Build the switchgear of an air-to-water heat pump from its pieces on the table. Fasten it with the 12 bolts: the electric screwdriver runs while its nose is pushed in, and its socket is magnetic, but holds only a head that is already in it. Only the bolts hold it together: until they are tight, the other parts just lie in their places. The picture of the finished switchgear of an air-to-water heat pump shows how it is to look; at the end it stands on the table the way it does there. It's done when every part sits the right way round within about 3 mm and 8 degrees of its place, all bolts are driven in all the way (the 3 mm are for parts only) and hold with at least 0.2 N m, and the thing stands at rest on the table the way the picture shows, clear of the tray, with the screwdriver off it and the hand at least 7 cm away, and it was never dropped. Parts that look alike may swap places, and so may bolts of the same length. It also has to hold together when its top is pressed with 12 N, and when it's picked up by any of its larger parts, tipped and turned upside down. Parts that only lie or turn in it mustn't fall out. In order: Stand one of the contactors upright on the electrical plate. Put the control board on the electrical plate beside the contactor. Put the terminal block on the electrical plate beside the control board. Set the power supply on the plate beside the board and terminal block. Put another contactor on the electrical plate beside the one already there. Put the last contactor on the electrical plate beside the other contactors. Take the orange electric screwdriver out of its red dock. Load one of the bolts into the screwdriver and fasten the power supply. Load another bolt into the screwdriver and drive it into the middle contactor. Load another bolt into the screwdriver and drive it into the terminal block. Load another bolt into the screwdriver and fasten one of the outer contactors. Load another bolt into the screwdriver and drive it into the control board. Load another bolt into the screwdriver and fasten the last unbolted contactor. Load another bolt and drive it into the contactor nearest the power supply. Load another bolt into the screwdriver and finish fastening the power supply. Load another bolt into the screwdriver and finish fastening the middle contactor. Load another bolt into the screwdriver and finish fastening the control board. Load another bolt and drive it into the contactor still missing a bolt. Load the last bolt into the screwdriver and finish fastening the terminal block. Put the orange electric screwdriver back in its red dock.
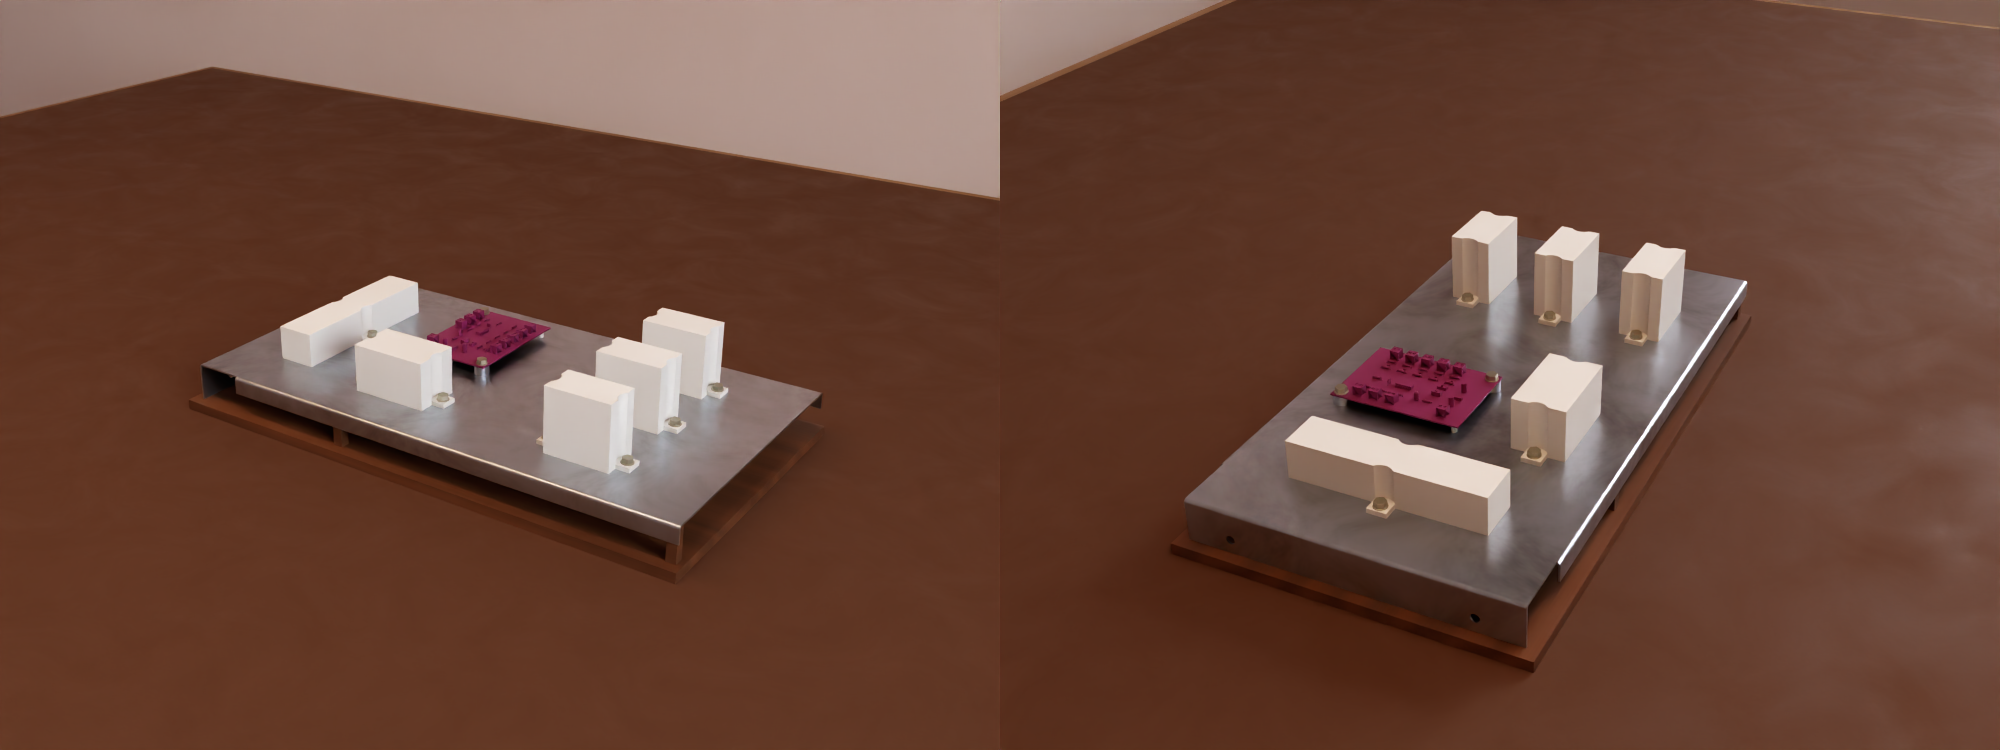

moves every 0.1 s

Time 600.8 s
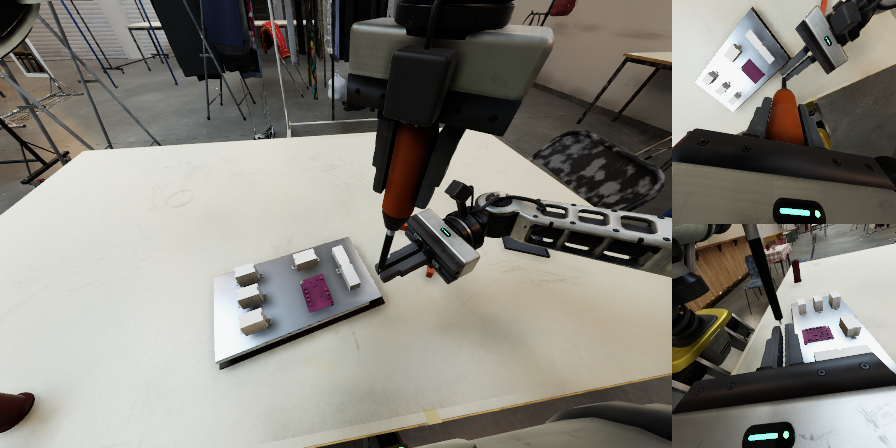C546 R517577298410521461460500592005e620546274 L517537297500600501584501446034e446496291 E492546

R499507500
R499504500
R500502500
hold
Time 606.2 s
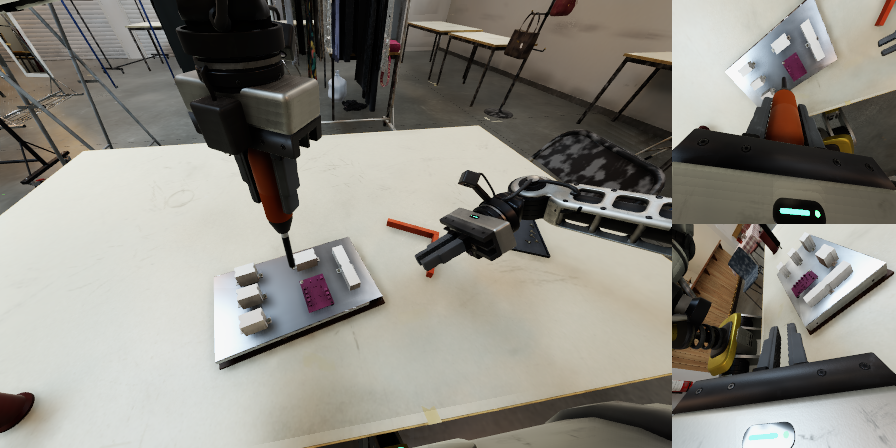C546 R538583307415539464489554583011e623541270 L479546304500600500590500457034e413503287 E492546

R521506510477513480500 L452510509500496500500
R521505510477514480500 L451511508500496501500
R522505509477515480500 L454512508500496501500e466512477
R522506509478516481500 L458513507500496500500
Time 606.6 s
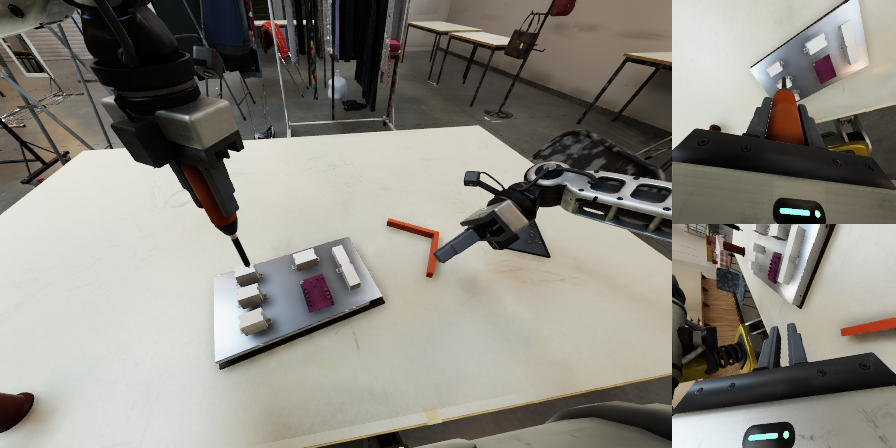C546 R548585311421551466525577558011e624538269 L459551307500600500593500462034e396510278 E492546

R522506509479517481500 L466514505500497500500
R522505509479518481500 L478514503500498500500
R522505510480520481500 L489511502
R523506510480520481500 L497506501
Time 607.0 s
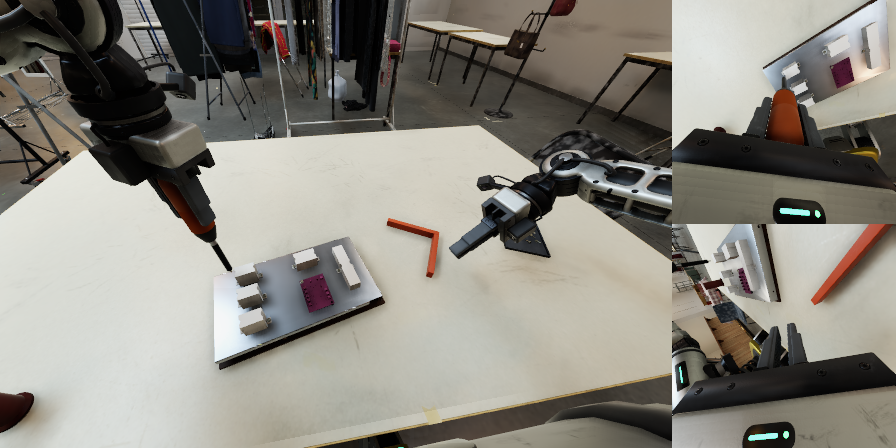C546 R558587316428563470559578521011e624536267 L450557309500600500594500465034e389515273 E492546

R523505510481521481500 L499502500
R522504510482521482500 L500500500
R523505510483522483500e500494501
R523506510483524483500
